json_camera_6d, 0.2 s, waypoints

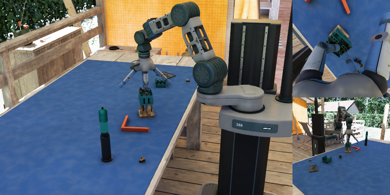R -5 -56 1821, 3 91 40, -10 -40 91, 18, tips 0 -19 158, 124 0 139, 0 18 158, -123 0 139. Base. Camera 823, -3 -92 -40
{"arm": {"position": [-0.005, -0.056, 1.821], "rotation": [-0.994, 0.068, -0.082, -0.103, -0.398, 0.912], "gripper": 0.018, "thumb": [0.000, -0.019, 0.158], "index": [0.124, 0.000, 0.139], "middle": [0.000, 0.018, 0.158], "ring": [-0.123, 0.000, 0.139]}, "base": [0.000, 0.000, 0.000]}

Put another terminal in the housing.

{"arm": {"position": [-0.006, -0.055, 1.817], "rotation": [-0.994, 0.069, -0.083, -0.104, -0.398, 0.912], "gripper": 0.019, "thumb": [0.000, -0.019, 0.157], "index": [0.124, 0.000, 0.138], "middle": [0.000, 0.018, 0.158], "ring": [-0.123, 0.000, 0.139]}, "base": [0.000, 0.000, 0.000]}
